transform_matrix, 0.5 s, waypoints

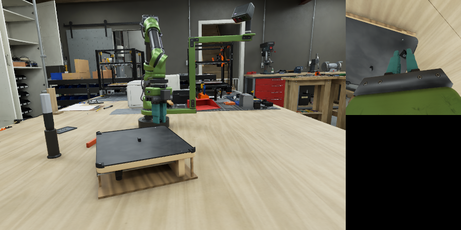R 350 67 119, 4 -3 -100, -73 69 -5, 20. Camera 1141 149 301, -98 -4 -20, -3 100 -3
matrix: -0.687 -0.725 0.038 0.350 -0.726 0.687 -0.031 0.067 -0.003 -0.048 -0.999 0.119; gripper: 0.020

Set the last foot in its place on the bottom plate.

matrix: -0.416 -0.899 0.138 0.315 -0.909 0.412 -0.060 0.092 -0.003 -0.150 -0.989 0.111; gripper: 0.015
